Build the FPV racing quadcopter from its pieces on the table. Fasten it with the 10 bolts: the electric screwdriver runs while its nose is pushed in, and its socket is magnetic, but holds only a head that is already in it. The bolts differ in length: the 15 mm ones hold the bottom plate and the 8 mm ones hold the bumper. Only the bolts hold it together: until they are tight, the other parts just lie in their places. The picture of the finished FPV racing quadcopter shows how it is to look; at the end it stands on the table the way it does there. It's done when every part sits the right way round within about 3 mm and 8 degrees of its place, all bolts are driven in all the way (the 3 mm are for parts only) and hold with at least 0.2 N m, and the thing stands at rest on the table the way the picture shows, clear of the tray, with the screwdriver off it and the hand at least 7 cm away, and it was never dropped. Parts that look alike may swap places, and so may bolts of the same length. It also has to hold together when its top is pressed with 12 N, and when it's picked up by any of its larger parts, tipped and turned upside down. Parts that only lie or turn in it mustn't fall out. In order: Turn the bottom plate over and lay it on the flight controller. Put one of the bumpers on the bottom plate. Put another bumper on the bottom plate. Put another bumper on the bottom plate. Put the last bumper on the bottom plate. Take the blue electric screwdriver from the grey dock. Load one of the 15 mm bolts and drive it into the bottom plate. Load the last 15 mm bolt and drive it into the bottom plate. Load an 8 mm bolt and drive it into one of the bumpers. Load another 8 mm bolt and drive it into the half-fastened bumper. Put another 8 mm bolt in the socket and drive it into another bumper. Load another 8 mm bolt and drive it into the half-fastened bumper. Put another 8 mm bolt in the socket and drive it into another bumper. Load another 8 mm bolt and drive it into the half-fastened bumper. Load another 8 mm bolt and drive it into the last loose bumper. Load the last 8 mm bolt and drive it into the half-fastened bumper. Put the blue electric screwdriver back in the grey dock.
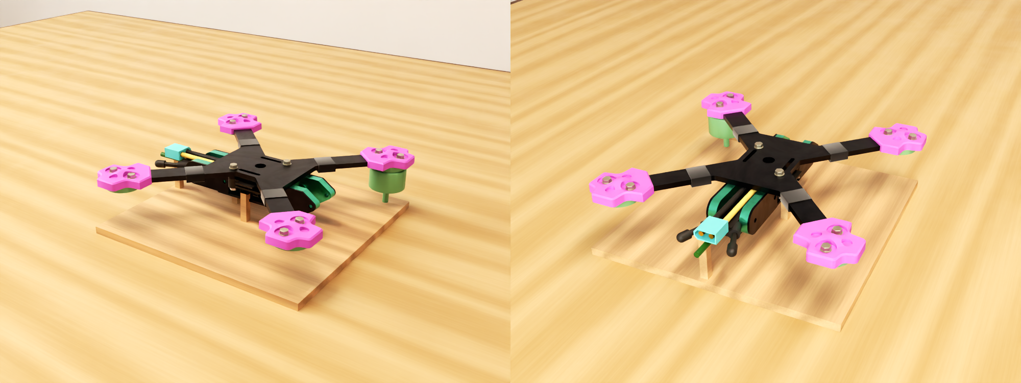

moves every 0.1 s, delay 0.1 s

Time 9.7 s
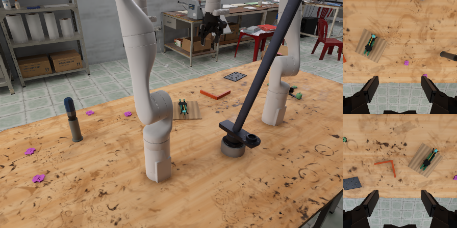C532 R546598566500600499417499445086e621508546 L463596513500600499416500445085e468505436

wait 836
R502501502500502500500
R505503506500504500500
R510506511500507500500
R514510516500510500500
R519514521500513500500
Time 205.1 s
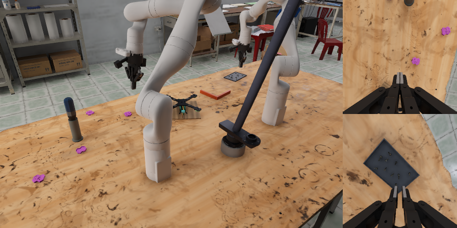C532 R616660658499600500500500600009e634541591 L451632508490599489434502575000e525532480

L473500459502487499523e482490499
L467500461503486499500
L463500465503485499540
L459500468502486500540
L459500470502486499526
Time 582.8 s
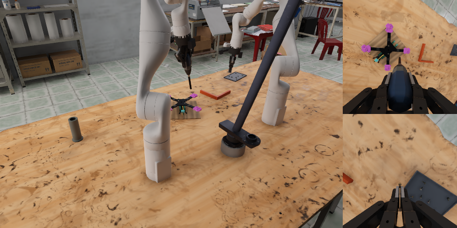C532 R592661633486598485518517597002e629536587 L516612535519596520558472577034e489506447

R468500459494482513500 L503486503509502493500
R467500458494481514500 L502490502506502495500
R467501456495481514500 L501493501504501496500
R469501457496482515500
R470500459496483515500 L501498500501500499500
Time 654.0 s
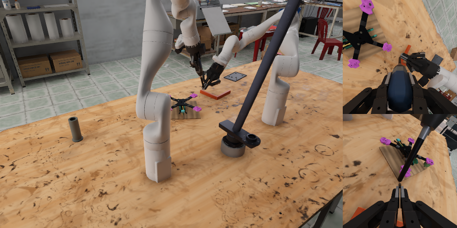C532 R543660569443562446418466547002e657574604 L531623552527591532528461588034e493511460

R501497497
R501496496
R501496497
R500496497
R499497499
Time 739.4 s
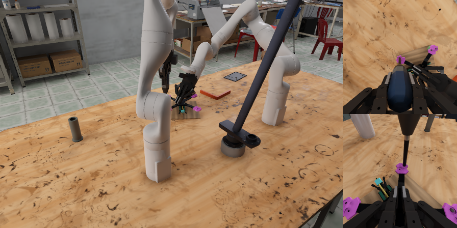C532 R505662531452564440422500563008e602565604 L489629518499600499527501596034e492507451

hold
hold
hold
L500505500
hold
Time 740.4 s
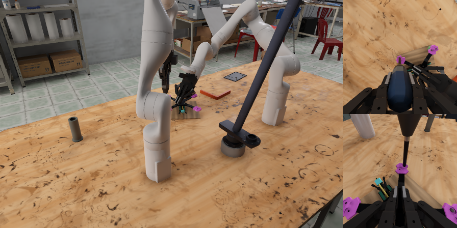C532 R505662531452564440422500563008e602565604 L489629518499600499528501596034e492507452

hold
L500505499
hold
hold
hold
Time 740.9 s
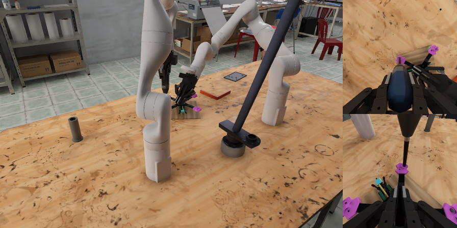C532 R505662531452564440422500563008e602565604 L489629518499600499527501596034e492507451

hold
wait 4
Le487500502
hold
hold
hold
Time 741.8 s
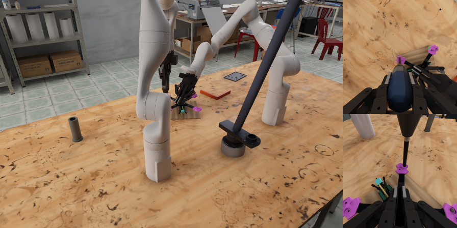C532 R505662531452564440422500563008e602565604 L489629518499600499527501596034e489507452

hold
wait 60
L500504500
L500503500
L500501500
L500499500
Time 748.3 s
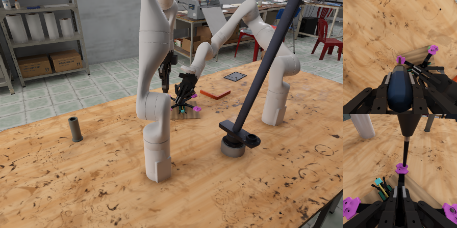C532 R505662531452564440422500563008e602565604 L489629518499600499527501596034e489507452

L500497500
L499495500
L499490500
R500502500 L499485500
R500500501 L500485500
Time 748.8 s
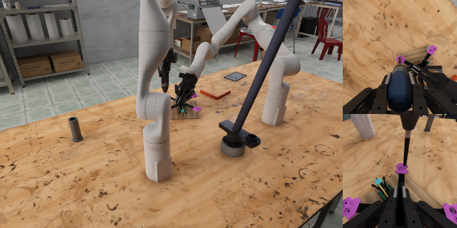C532 R505662531452564440422500563008e602565604 L489626518499600500527500596034e488507450

R502497503500501499500 L500486500
R506493507500503497500 L500487500
R510490512498506494500 L500490500
R514489518496508491500 L500494499
R519490524495511488500 L500495500
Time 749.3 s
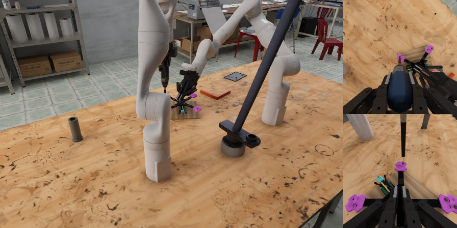C532 R508659535452566442427507568008e604560603 L489620517499600500528501596034e488506447

R522491528495514485500e513466481
R524494531494518482500
R526496535493520480500
R528499538493522479500
R529501539493523479500
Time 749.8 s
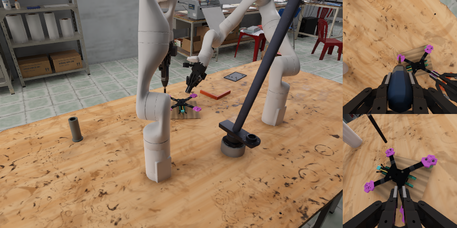C532 R520656552457574449457533584008e611544593 L489619517499600499528501596034e488506447

R529501538494523480500
R529501536495522481500
R528500535496523482500
R529501535496524482500
R529500536496525482500
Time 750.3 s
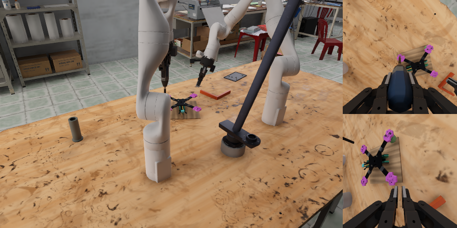C532 R536656572464583458511548587008e612532583 L489619517499600499528501596034e488506447

R529501536496526482500
R529501536497526483500
R529501535498525485500
R528500536499525486500
R530501537498527485500
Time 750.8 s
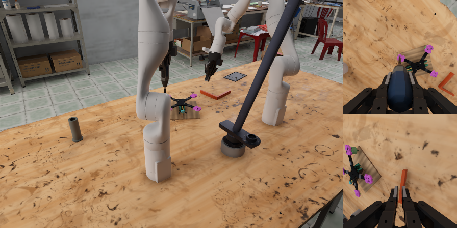C532 R551656591472590468562543566008e609527577 L489619517499600499528501596034e488506447

R531501539499528485500
R530502539500528486500
R528502538500528487500
R526502535500527488500
R526501535502527489500
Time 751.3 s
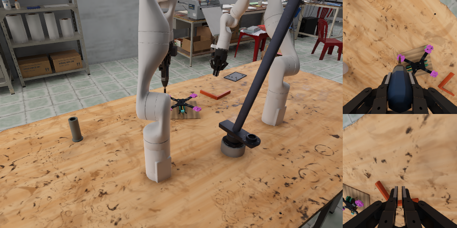C532 R567657612481596478595523523008e605526576 L489619517499600499528501596034e488506447

R529502536502528489500
R530504538503529490500
R530506538503530490500
R528508537504529491500
R527511534504528492500
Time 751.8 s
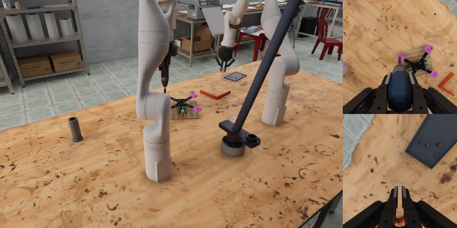C532 R582658632491599490595506470008e600530578 L489619517499600500528501596034e488506447

R524513530504526494500
R521514527504523495500
R517516523503518495500
R512516518503514496500
R507514511502509498500
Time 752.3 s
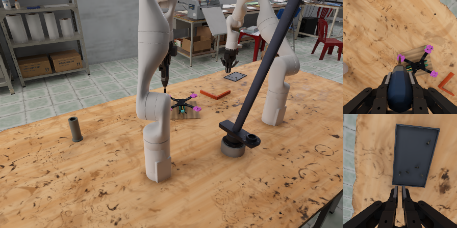C532 R593666646499600498575500434008e595538585 L489619517499600500528501596034e488506447

R505511506502505499500
R502508501
R500504499
R499502500
hold
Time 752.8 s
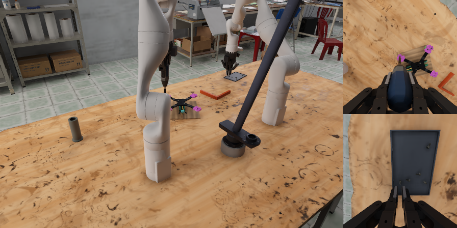C532 R594670648500600500570500429008e593541587 L489619517499600500528501596034e488506447

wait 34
R500501500
R500503500
R500506500
R500509499
R501508499
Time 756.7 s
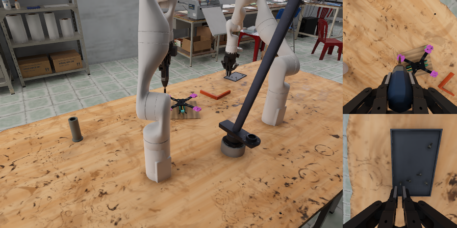C532 R594672649500600500571500429008e593542588 L489619517499600499528501596034e488506447

R501506499
R500503500
hold
R500501500
hold
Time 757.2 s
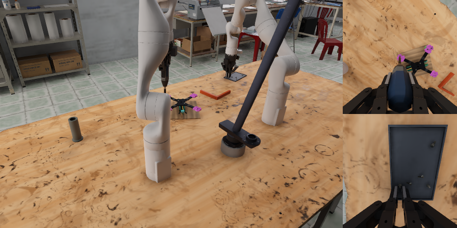C532 R594675648500600500571500429008e593543589 L489619517499600499528501596034e488506447

hold
hold
hold
hold
hold
hold
hold
hold
hold
R500500500500501500492
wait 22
R500499500
R500497500
R500493499500499500500 L501499500
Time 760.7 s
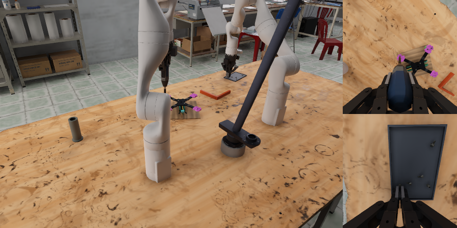C532 R594675648500600500570500429002e593543589 L489619517499600499528501596034e488506447

R499489499500498500500
R498487497499496500500 L503498502501501499500
R496485493498492501500 L506496504503502498500
R493482490498487503500 L510494506504504497500
R491481486497482504500 L514492509505506496500
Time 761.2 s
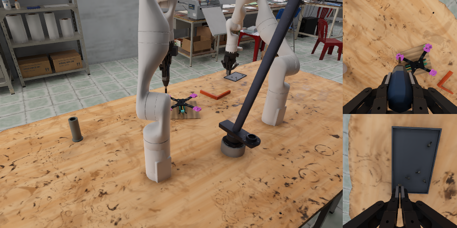C532 R593669647499600499575500434002e594540586 L490619518500600501529499596034e488506446

R489485482496478505500 L518490513507508494500
R487489479496476506500 L524488517510510492500
R488492478496474507500 L528486519512511491500
R486494477496472508500 L529484518512511492500
R485495476496472509500 L528483518513511492500
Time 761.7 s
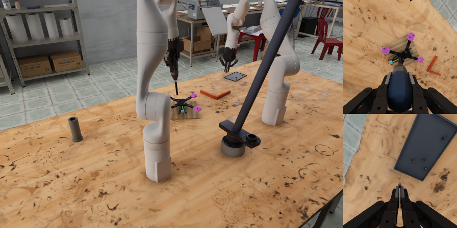C532 R588661637492599491595505469002e601533582 L501614526513598515543481588034e486504442

R484497476497473509500 L525485517512510492500
R485498477498473510500 L521486516511509493500
R484500475498472511500e521499503 L518489514510508495500
R484500476499472511500 L515492511508506496500
R484500475500473512500 L510494506505504497500
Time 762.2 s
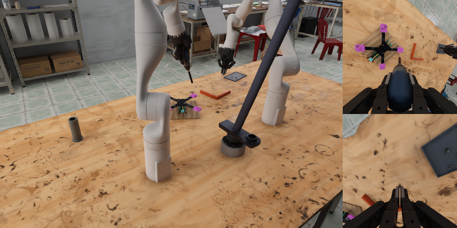C532 R580660624483596480596521520002e610532583 L514607535528591530554459573034e484504438

R484500474500473512500 L507496503503502498500
R486500476500474513500
R485499476500474513500 L501499500
R485500475501475514500
R484499474502474515500
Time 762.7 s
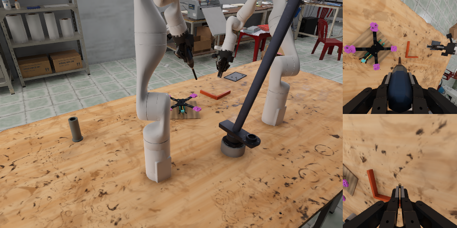C532 R572660611475592470568539562002e618533584 L517606537532588534555453569034e484504438

R484500474502474516500
R483500475503474517500
R483500476503475517500
R484500476504476517500
R484500476504477517500
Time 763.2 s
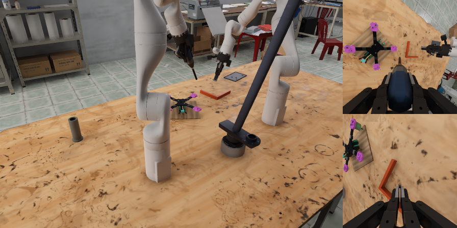C532 R563660597466585460518548586002e627536588 L517606537532588534555453569034e484504437

R483500475505477518500
R483500476505477519500
R484500476505478519500
R484500476506479519500
R483500474506478520500
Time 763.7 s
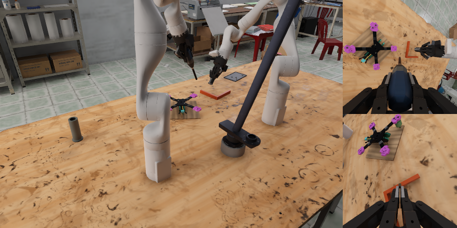C532 R554660584458576450465537586002e636544594 L517606537532588534555453569034e484504437

R484501475507479520500
R486502478506482519500
R489502481505486516500
R492502486504489512500
R494501491503493509500
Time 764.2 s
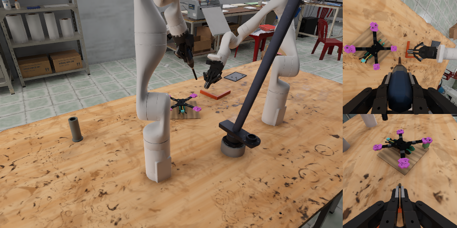C532 R546660571452567443429509569002e643557600 L517606537532588534555453569034e484504437

R496500493501495506500
hold
R500501499
R500501500501500500500
hold
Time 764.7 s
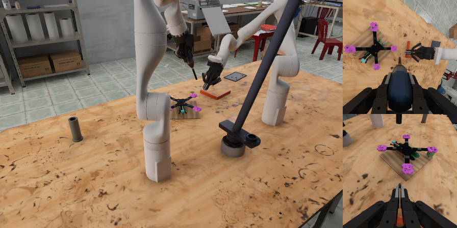C532 R545661569451564440423500564002e645562602 L517606537532588534555453569034e484504438

hold
hold
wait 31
L500499501
R499500500500499501500 L502501503
R499500500501498502500 L505504506500499500500
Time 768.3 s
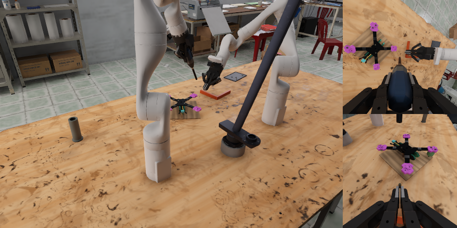C532 R545661568451564441423500564002e645561602 L517606537532588534555453569034e484504438

R499500501503498503500 L510508509499497500500
R499499501504498504500 L513511514498496500500
R499500501505497506500 L515515517498496501500
R498501501506495508500 L516517518498496501500
R498500501507495509500 L516517518499496501500
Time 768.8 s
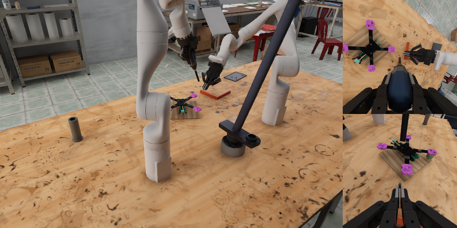C532 R544661569449564442420491560002e647563602 L522611543530590533552456573034e487506446

R497499502508495509500 L515516516499496500500
R498500502507495508500 L514516513499497500500
R498500501505496507500 L511513510499498500500
R499499501504497505500 L507510507
R499499501503498504500 L503507505500499500500
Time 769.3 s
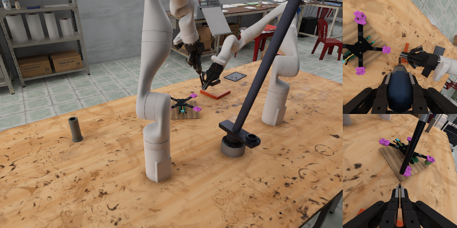C532 R543661570445563445418472550002e652568603 L530620551527591532548459577034e492510458

R499500500503498503500 L502504502
L502502500
hold
L500499500
hold
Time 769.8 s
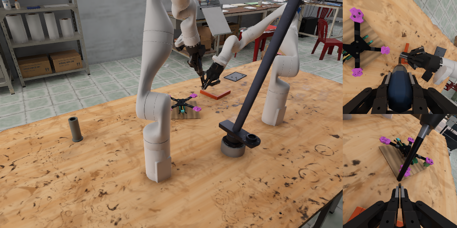C532 R542661570443562446418466547002e654569603 L531623552526591532547459578034e493511460

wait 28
R501499499
R501498498
R501497497
R501496496
R501495497
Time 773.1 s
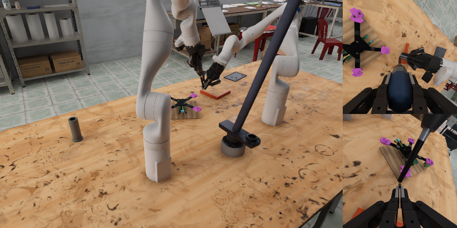C532 R543660569443562446418466547002e654568602 L531623552526591532547459578034e493511460

R501496498
R500497499
R499498499
R498498500
R498499500499500500500
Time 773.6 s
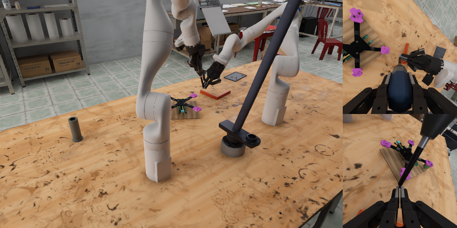C532 R543658568443562446418466547002e654566602 L531623552527591532547459578034e493511460

R498499500498501498500
R500499500496503495500
R500499500494504493500
R500499499493505492500
R501499499492506491500
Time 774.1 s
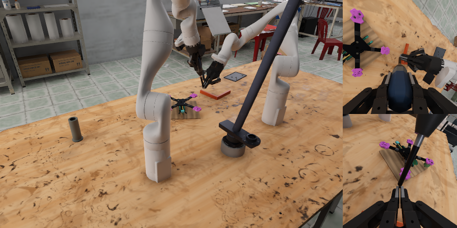C532 R543658568445563445418474551002e651565602 L531622552526591533547459578034e493510460

R501499499492506491500
R501500499492505491500
R500500500494505492500
R501499499496504494500
R501499499497502496500
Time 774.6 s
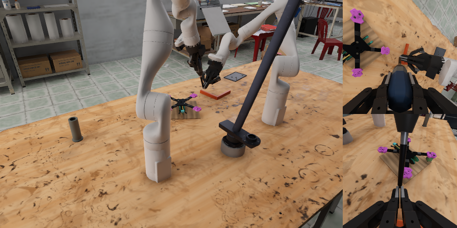C532 R543658567450564441421495562002e645560602 L531623552526591533547459578034e494510460

hold
hold
hold
hold
hold
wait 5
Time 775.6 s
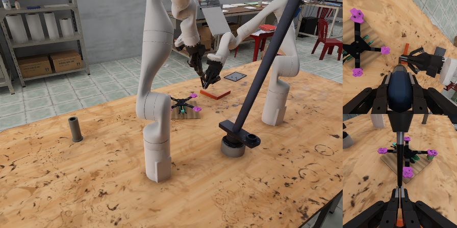C532 R544658567452564441422500563002e644559601 L531622552526591532547459578034e493511460

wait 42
R500500499500501500514
R500500499500501500503
R501500501
R502499502
R502498502 L498496499
R501497502 L495496494499500501500
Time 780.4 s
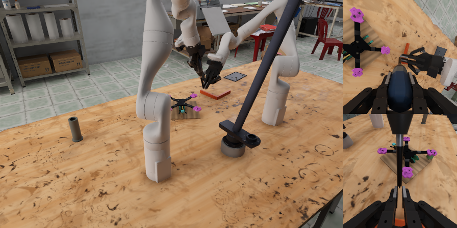C532 R544658567451564441423500564008e644559601 L531623552526591532547459578034e493511460

R499497501 L489496490498500502500
R495496497 L484496485496500503500
R490496492 L477496480495500505500
R485496487 L471495473493500506500
R479497482 L467497469491500507500
